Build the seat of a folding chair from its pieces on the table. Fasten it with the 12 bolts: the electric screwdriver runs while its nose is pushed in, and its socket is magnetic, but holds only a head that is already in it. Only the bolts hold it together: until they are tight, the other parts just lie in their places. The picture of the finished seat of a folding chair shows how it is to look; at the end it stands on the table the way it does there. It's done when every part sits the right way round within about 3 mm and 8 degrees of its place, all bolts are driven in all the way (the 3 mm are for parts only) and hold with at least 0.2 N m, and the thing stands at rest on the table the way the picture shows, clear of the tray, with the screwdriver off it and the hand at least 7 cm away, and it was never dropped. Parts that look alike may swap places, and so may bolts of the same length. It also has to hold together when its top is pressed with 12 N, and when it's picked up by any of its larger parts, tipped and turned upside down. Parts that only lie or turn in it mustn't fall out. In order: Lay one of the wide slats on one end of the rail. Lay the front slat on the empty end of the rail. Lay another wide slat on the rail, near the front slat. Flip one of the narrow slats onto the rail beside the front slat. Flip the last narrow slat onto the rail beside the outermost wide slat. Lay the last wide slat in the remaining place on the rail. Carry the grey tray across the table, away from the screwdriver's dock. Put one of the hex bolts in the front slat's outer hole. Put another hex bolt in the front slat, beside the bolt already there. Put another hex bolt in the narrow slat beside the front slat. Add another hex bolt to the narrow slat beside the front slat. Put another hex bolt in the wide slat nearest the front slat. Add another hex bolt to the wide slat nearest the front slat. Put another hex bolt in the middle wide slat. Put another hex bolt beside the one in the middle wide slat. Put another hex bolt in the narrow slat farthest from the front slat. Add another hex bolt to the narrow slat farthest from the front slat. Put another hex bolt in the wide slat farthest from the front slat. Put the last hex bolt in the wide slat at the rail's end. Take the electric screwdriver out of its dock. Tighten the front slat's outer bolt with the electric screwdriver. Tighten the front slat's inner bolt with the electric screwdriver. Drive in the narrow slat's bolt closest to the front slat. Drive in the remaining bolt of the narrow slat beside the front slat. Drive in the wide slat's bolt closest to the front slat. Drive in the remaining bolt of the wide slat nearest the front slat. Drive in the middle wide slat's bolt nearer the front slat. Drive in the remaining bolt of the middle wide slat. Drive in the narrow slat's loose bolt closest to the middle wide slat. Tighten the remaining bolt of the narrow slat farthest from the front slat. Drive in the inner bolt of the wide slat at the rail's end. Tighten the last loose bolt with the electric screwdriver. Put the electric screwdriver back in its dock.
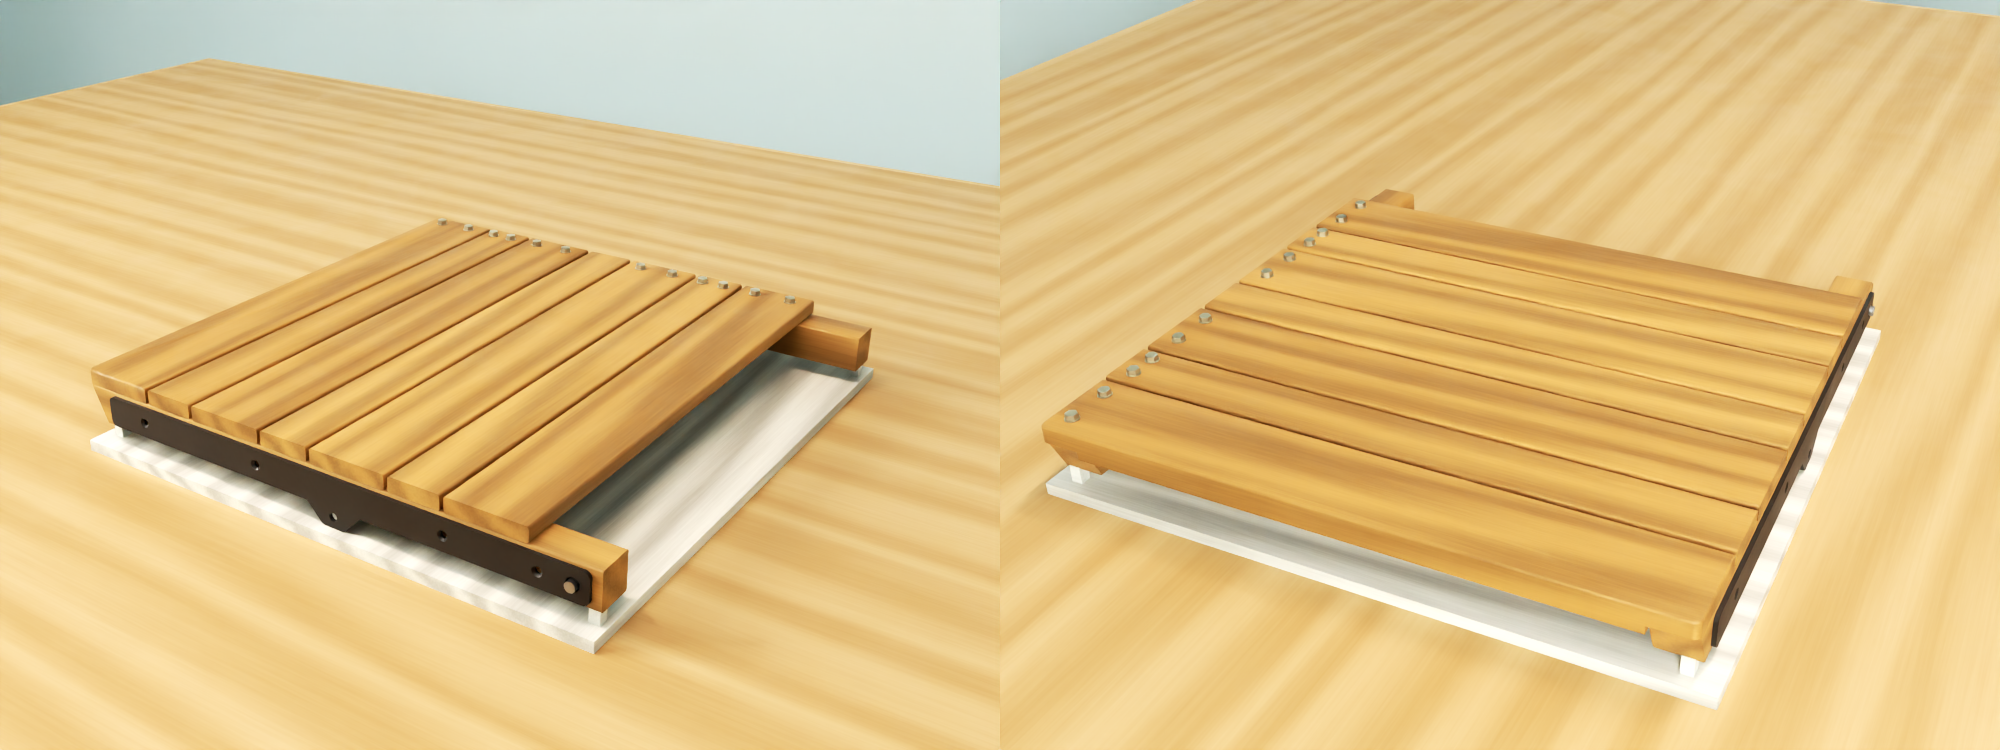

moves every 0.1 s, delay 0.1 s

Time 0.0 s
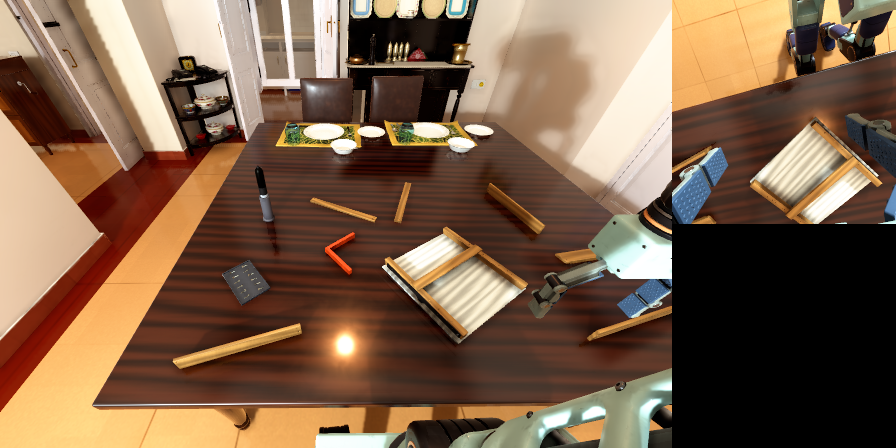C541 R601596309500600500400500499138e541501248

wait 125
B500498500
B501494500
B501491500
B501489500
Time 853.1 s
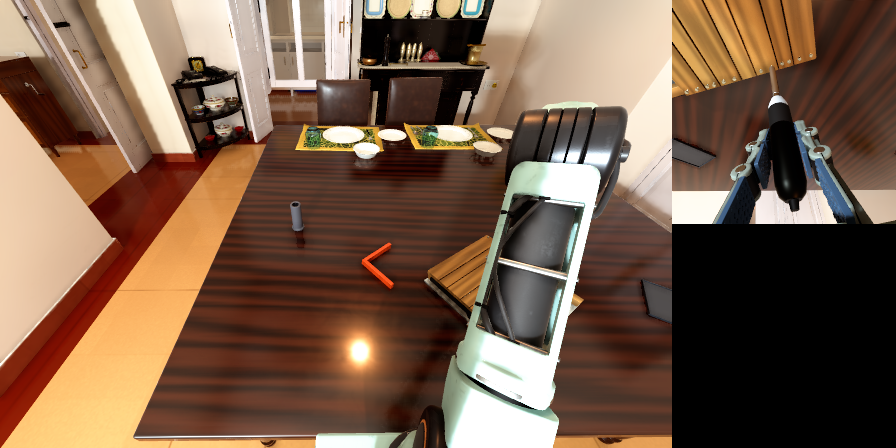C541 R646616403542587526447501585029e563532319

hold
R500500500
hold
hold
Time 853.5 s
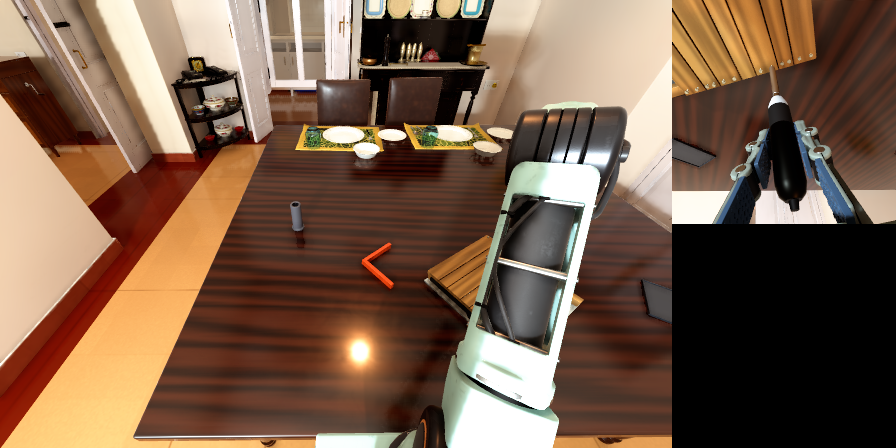C541 R646616403542587526447501585029e563532319

hold
hold
hold
hold
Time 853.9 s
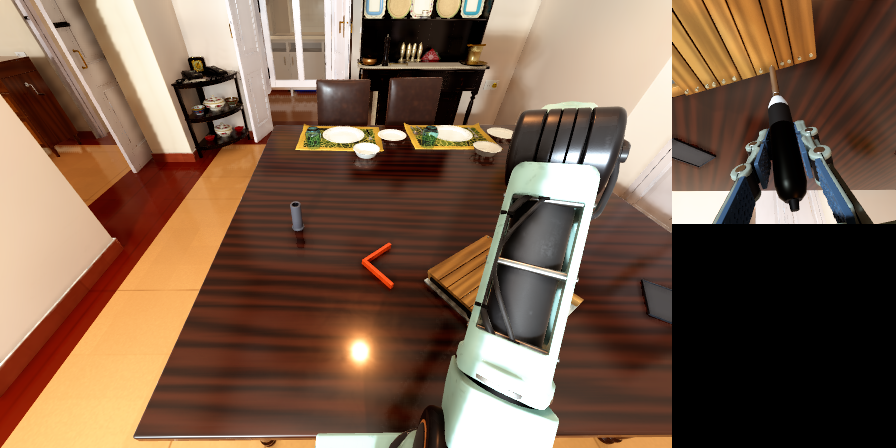C541 R646616403542587526447501585029e563532319

hold
hold
hold
hold
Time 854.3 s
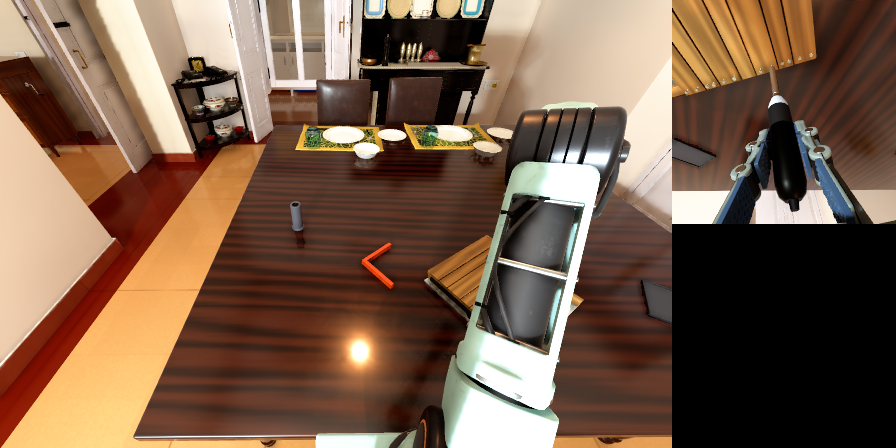C541 R646616403542587526447501585029e563532319

hold
hold
hold
hold
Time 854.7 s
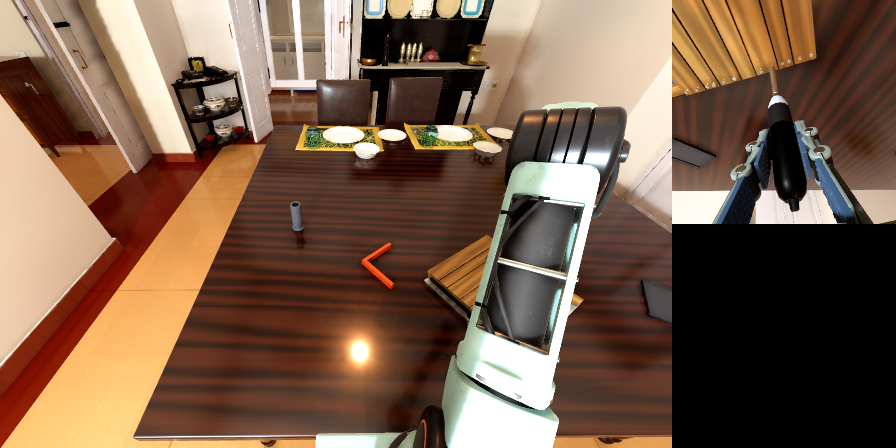C541 R646616403542587526447501585029e563532319

hold
hold
hold
hold
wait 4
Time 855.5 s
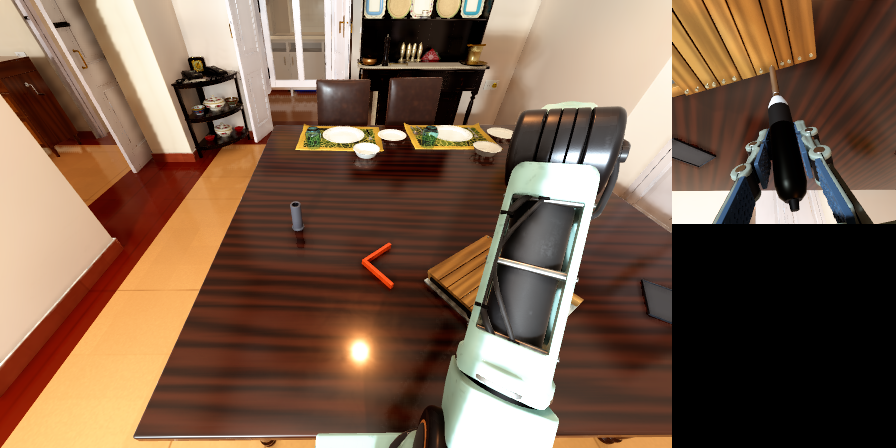C541 R646616403542587526447501585029e563532319

hold
R500501500
R500502500
R500504500
R500508500
R500510500
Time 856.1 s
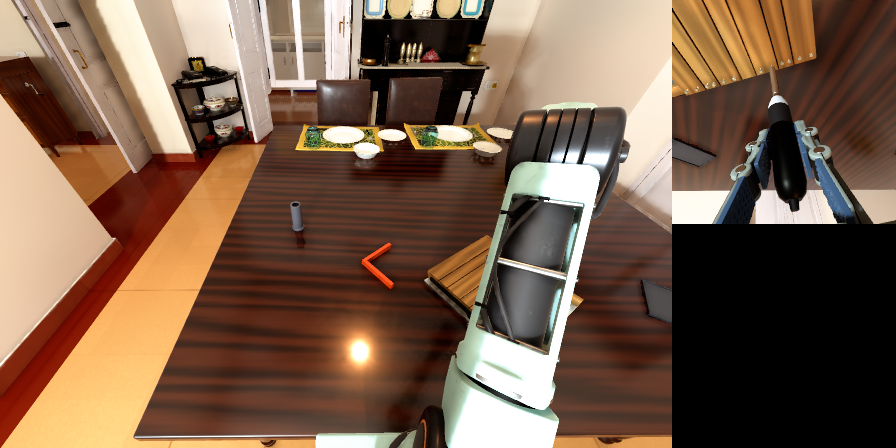C541 R646616403542587526447501585029e563532319

R500510500
R500509501
R500509500
R500510500
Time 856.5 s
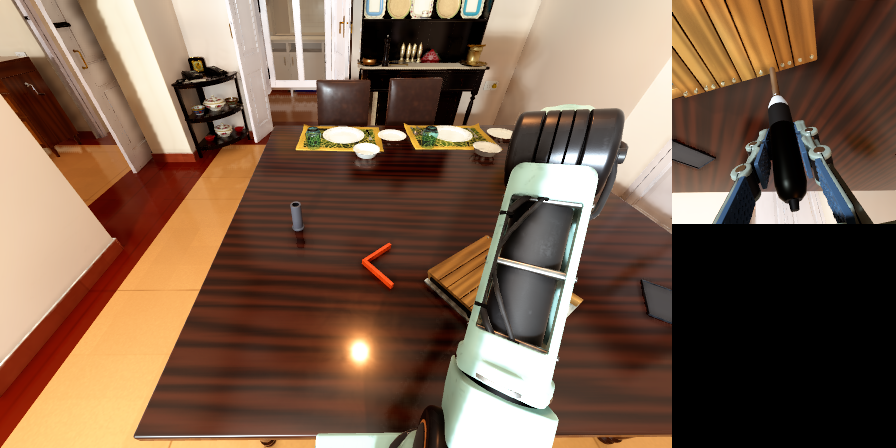C541 R646617403542587526447501585029e563532320

hold
R500511501
R500512501
hold
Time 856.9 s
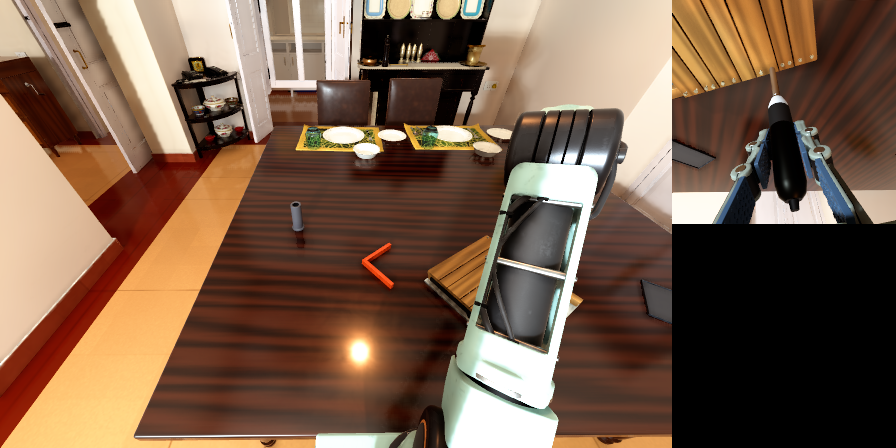C541 R646617403542587526447501585029e563532320

R500512500
R500513500
hold
hold
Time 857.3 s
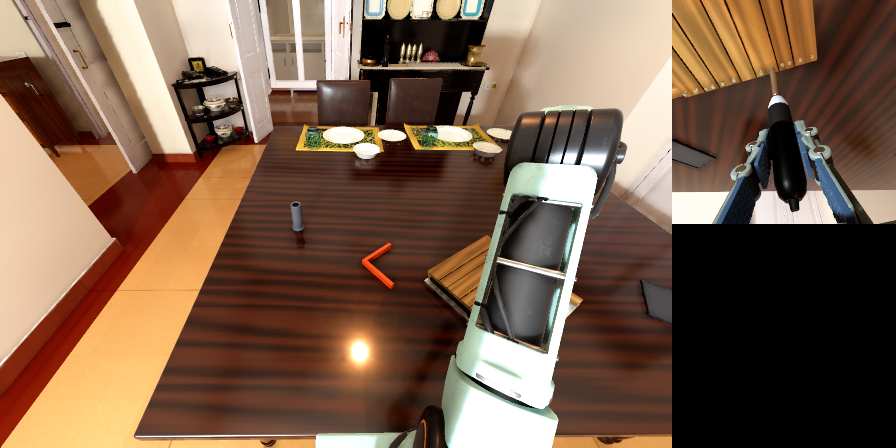C540 R647617403542587526446500584029e563532320

hold
hold
hold
R501513501
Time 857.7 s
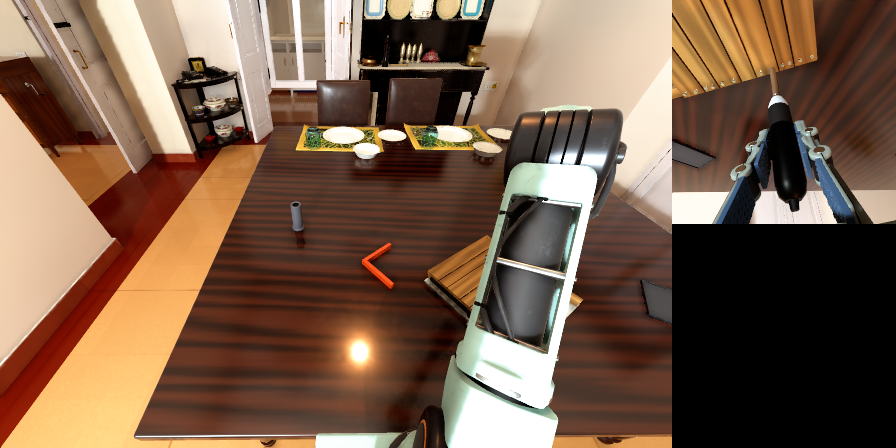C541 R646618403542587526446500584029e563532320

hold
hold
R500513500
hold
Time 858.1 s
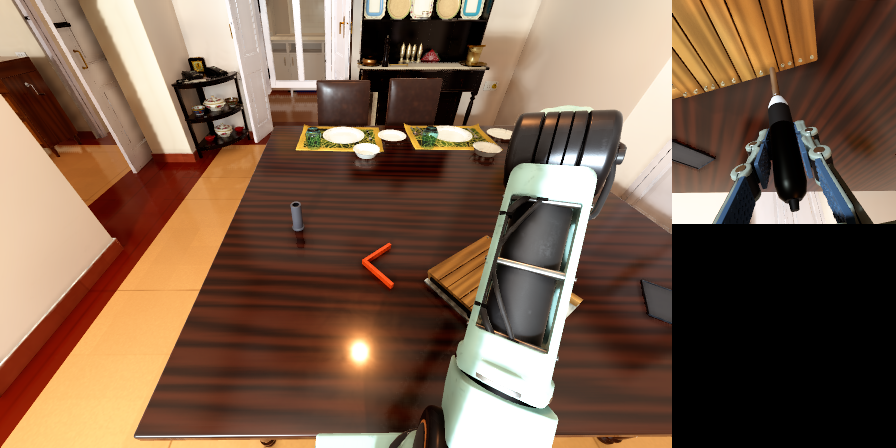C540 R647618403542587526446501584029e563533320

hold
hold
hold
hold
